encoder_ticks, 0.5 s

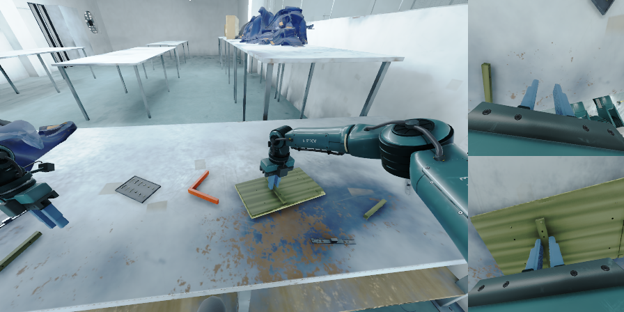R joints 93 24 -119 60 -72 68 17, 589 -209 796, 0 0 -100, 25 -97 0, 13. L joints 79 68 -86 75 -78 89 -9, 457 444 846, -12 -25 -96, -24 -93 27, 30. Torso joints 328. Base. Camera 117 -9 1274, 82 -8 -57, -10 -99 0
3111,2324,694,2730,1223,2823,2241,13,2952,2823,1074,2900,1162,3062,1946,30,328,0,0,2048

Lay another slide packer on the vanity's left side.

3111,2324,694,2730,1223,2823,2241,0,2930,2883,1070,2842,1033,2982,1827,30,328,0,0,2048
